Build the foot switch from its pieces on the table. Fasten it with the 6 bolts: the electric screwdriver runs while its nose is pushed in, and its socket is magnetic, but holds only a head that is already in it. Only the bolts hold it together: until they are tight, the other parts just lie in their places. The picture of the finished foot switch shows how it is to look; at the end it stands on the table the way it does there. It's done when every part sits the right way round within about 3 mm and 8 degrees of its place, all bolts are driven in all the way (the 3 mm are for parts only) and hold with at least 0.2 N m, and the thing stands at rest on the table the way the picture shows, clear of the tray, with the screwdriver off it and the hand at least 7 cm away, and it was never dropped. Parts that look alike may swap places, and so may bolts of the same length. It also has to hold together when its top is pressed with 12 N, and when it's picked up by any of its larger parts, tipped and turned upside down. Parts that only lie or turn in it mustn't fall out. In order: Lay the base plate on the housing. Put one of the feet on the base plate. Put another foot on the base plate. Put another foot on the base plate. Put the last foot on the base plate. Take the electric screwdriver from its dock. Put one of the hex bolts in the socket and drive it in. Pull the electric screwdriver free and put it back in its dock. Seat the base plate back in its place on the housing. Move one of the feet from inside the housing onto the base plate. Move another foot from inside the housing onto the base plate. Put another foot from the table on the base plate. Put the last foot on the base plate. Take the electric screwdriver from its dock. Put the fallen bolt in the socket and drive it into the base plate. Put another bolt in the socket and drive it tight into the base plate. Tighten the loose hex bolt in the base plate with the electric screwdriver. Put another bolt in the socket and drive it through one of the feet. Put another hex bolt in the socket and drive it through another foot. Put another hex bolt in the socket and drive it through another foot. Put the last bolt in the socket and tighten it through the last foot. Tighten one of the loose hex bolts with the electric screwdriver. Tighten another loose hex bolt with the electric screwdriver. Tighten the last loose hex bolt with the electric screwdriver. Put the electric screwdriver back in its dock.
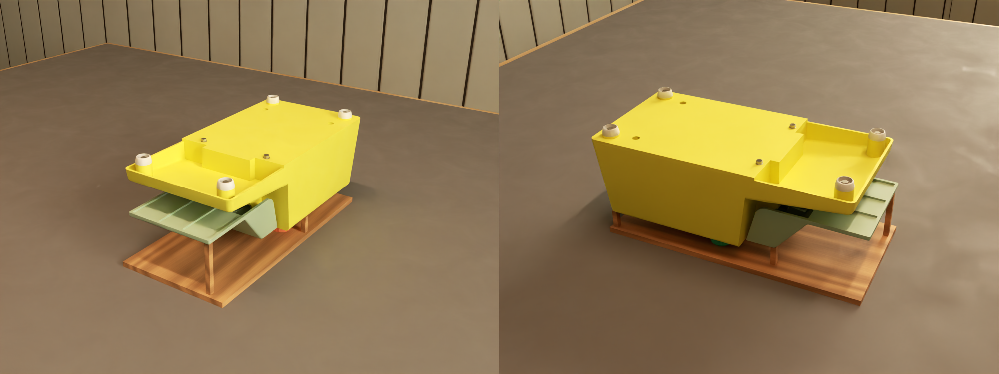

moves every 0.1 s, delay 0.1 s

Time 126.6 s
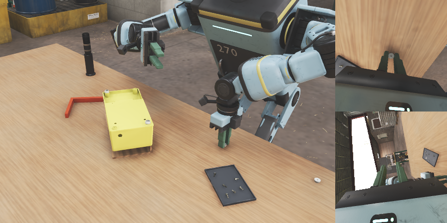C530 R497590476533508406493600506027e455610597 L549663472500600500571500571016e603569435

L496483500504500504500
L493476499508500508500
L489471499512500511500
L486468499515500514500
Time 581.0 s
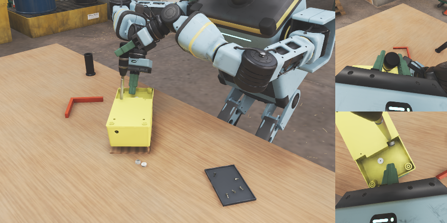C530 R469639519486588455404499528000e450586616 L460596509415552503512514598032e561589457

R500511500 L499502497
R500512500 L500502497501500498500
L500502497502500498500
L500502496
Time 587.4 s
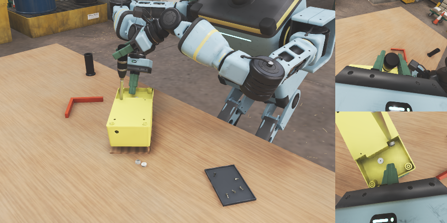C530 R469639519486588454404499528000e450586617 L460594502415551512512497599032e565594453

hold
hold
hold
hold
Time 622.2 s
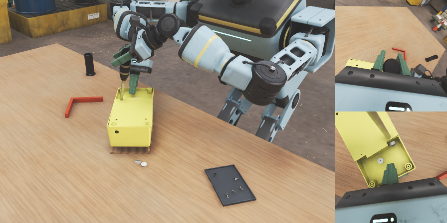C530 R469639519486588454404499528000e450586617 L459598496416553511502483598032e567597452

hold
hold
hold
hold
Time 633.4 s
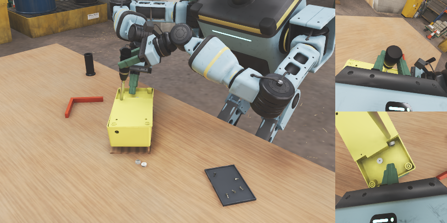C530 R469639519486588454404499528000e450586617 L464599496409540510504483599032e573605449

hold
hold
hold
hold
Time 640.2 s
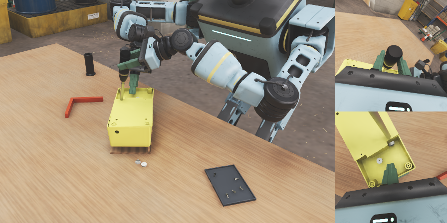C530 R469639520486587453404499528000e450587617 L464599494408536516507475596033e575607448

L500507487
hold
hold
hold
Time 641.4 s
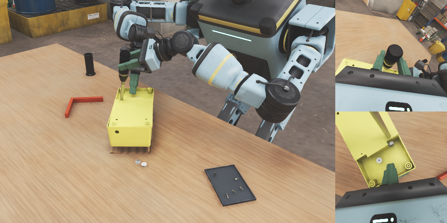C530 R470639520486587453404500528000e450587617 L464599494408536518508472596034e576608447

hold
hold
L500508485
hold
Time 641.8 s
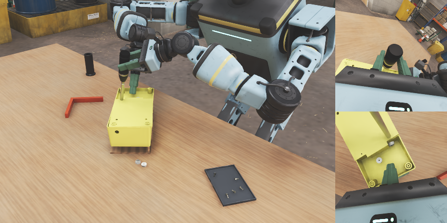C530 R470639520486587453404500528000e450587617 L464599494408534519509471595034e577609447

L499508485503498495500
L500508484
R497522501
L499509483504498496500
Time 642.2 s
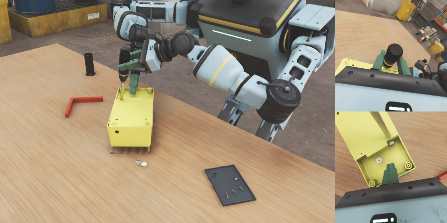C530 R470639520486587453404499528000e450587617 L465599494408535518508471595034e577609447

R497523501 L500508483
L500508482504497497500
L500508481504497497500
L500509481504498497500
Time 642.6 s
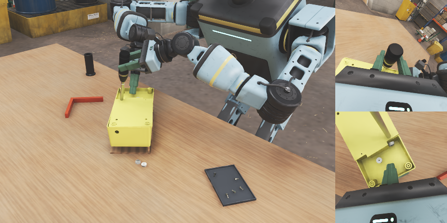C530 R469639520486587453404499528000e450587617 L465599493408535519508469595034e577609447

hold
L499508481
hold
hold
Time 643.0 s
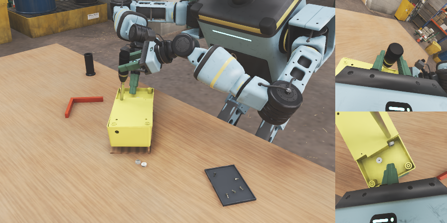C530 R469639520486587453404499528000e450587617 L465599493408534520509468594034e578610447

hold
hold
hold
hold
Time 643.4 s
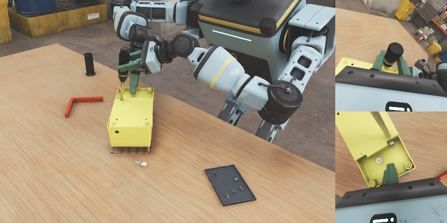C530 R469639520486587453404499528000e450587617 L465599493408534521509468594034e578610447

L499508481
hold
hold
hold
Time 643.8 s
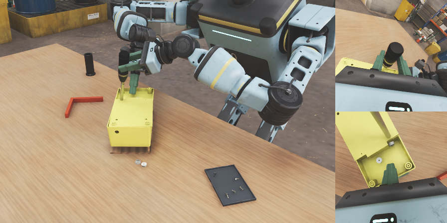C530 R469639520486587453404499528000e450587617 L465599493408534521510468594034e578610447

hold
hold
hold
L498507482
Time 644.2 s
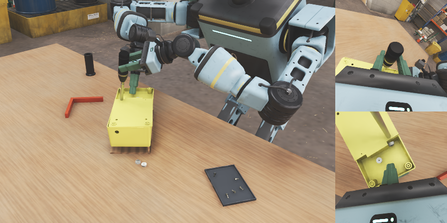C530 R469639520486587453404499528000e450587617 L465599493408534521509468594034e578610447

hold
hold
hold
hold
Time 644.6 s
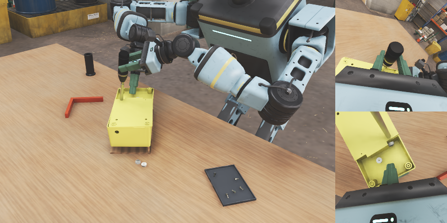C530 R469639520486587453404499528000e450587617 L465599493408534521509468594034e578610447

hold
hold
hold
hold
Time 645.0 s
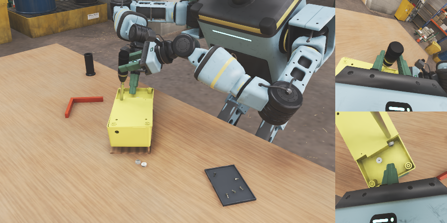C530 R469639520486587453404499528000e450587617 L465599493408534521510468594034e578610447

hold
hold
hold
hold
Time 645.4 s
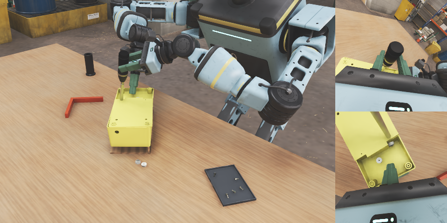C530 R469639520486587453404499528000e450587617 L465599493408534521510468594034e578610447

hold
hold
hold
hold
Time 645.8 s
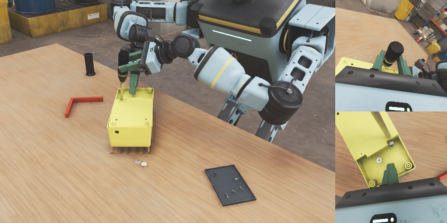C530 R469639520486587453404499528000e450587617 L465599493408534521510468594034e578610447

hold
hold
hold
R498523502
L498507483501497496500
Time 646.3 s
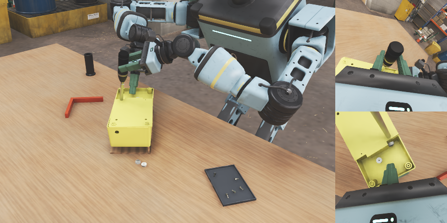C530 R469639519486587453404499528000e450587617 L465599493408534521510468594035e578610447

L498507484
L498506484500496496500
L497506485
R499522502 L497506486499497496500
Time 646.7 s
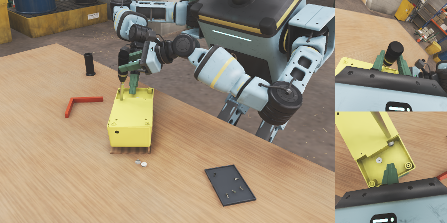C530 R469639519486587453404499528000e450587617 L465599493408534520509469594034e578610447

hold
hold
hold
hold
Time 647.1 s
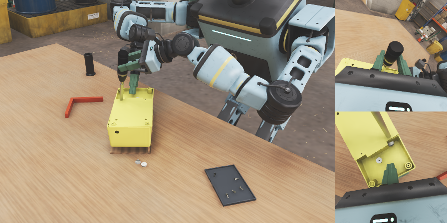C530 R469639519485587453404499528000e450587617 L465599493408535520509470595034e577609447

L498506486
hold
L499506486501497496500
hold
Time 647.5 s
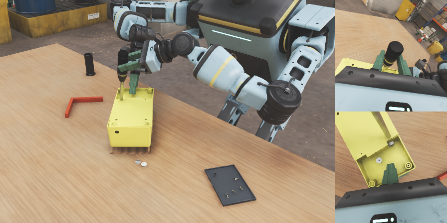C530 R469639519485587453404499528000e450587617 L465599493408535519509471595034e577610447

L498506487500497496500
L498506488
R499521501 L498506488499498496500
L499505489
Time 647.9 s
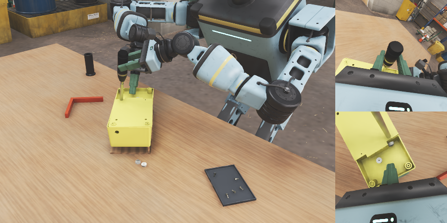C530 R469639519485587453404499528000e450587617 L465599494408535518508471596033e577609447

L499505489499497496500
L498505490
L498505489500498497490
L499505489501498497490e503495497
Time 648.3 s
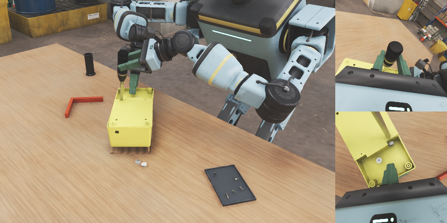C530 R469639519485587453404499528000e450587617 L465599494408536517507474596033e576608447

L499506489501498497490
hold
hold
hold
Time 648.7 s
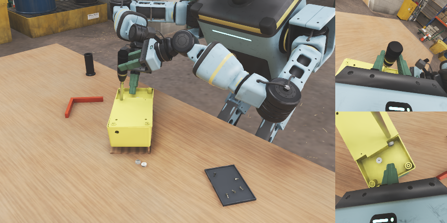C530 R469639519485587453404499528000e450587617 L465599494408536517507474596033e577608447

L498506489
hold
hold
hold
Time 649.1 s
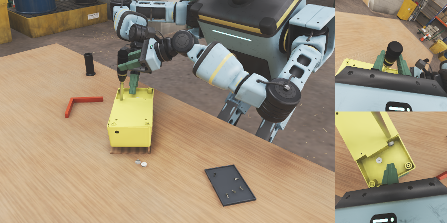C530 R469639519485587453404499528000e450587617 L465599494408536517507474596033e577608447

L498506490
hold
R499520501 L499505491500498497500
L499505492
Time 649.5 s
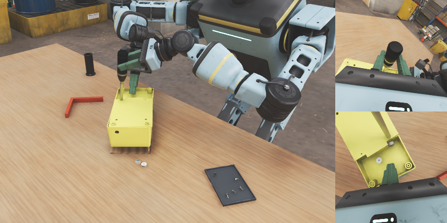C530 R469639519485587453404499528000e450587617 L465599494408536516507474596033e577608447

R499519501
L499505492500498497500
L499505493499499497500
hold
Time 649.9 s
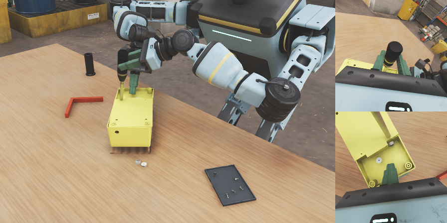C530 R469639519486587454404499528000e450587617 L465599494408536515506476597032e576607447

hold
hold
hold
hold
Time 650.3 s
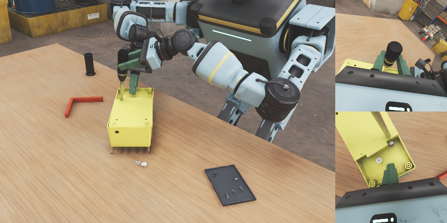C530 R469639519486588454404499528000e450587617 L465599494408536515506477597033e576607447

L498505492
hold
hold
L499505492501498497500
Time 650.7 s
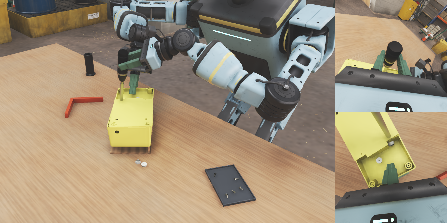C530 R469639519485587454404499528000e450587617 L465599494408536515507477597033e576607447

hold
hold
hold
hold
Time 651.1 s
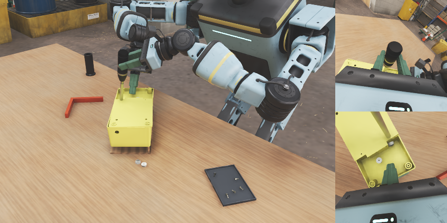C530 R469639519486587454404499528000e450587617 L465599494408536515506477597033e576607447

hold
hold
hold
hold
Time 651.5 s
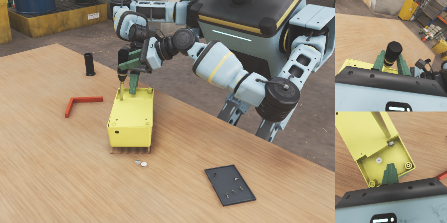C530 R469639519486587454404499528000e450587617 L465599494408536514506477597033e576607447

hold
hold
hold
hold
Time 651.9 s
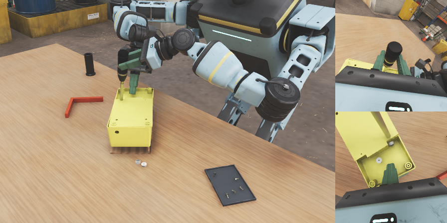C530 R469639519485587454404499528000e450587617 L465599494408537515506477597033e576607447

hold
hold
hold
hold
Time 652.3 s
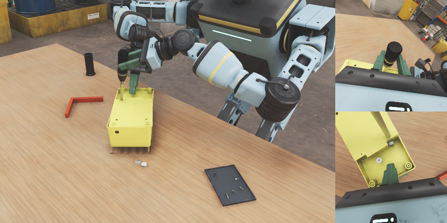C530 R469639519486587454404499528000e450587617 L465599494408536515507477597033e576607447

hold
hold
L498506492
hold
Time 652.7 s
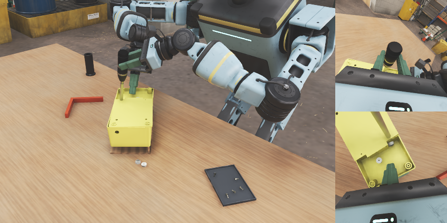C530 R469639519486587454404499528000e450587617 L465599494408536515506477597032e576607447

hold
hold
hold
hold
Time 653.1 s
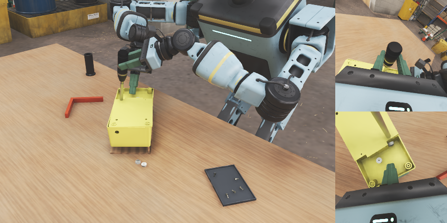C530 R469639519485587454404499528000e450587617 L465599494408536515507477597032e576607447

hold
hold
hold
hold
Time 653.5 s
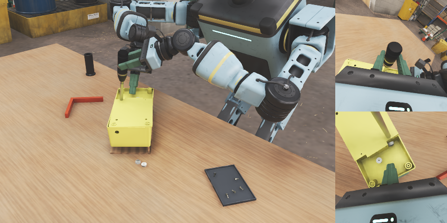C530 R469639519485587454404499528000e450587617 L465599494408536515507477597032e576607447

hold
hold
hold
hold
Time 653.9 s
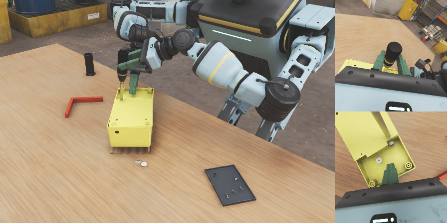C530 R469639519485587454404499528000e450587617 L465599494408536515506476597032e576607447

hold
hold
hold
hold
